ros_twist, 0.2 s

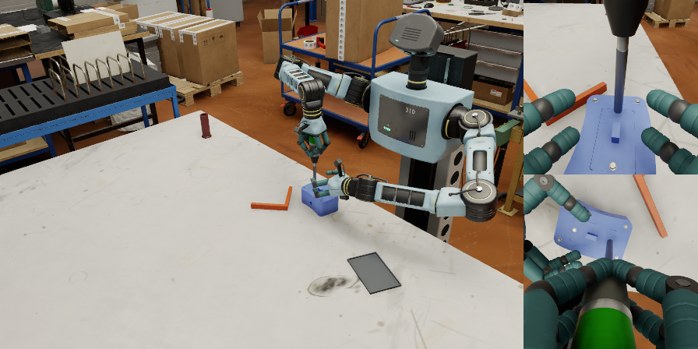R 391 -148 200, -3 1 -100, 17 -98 -2, 0, tips 20 -4 125, 19 6 126, -19 9 128, -19 -15 130. L 401 -106 106, -4 -95 -30, -100 5 0, 53, tips 19 35 117, 19 -35 117, -19 -35 117, -19 35 118. Base. Camera 1352 833 929, -52 -69 -51, -78 63 -6

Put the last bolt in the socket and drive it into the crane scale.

right_twist: {linear: {x: 0.000, y: 0.001, z: -0.017}, angular: {x: 0.00, y: 0.00, z: 0.00}}
right_gripper: {position: 0.000}
right_thumb: {thumb_x: 0.000, thumb_y: 0.000, thumb_z: 0.000}
right_index: {index_x: 0.000, index_y: 0.000, index_z: 0.000}
right_middle: {middle_x: 0.000, middle_y: 0.000, middle_z: 0.000}
right_ring: {ring_x: 0.000, ring_y: 0.000, ring_z: 0.000}
left_twist: {linear: {x: 0.000, y: 0.000, z: 0.000}, angular: {x: 0.00, y: 0.00, z: 0.00}}
left_gripper: {position: 0.054}
left_thumb: {thumb_x: 0.000, thumb_y: 0.000, thumb_z: 0.000}
left_index: {index_x: 0.000, index_y: 0.000, index_z: 0.000}
left_middle: {middle_x: 0.000, middle_y: 0.000, middle_z: 0.000}
left_ring: {ring_x: 0.000, ring_y: 0.000, ring_z: 0.000}
cmd_vel: {linear: {x: 0.000, y: 0.000}, angular: {z: 0.00}}
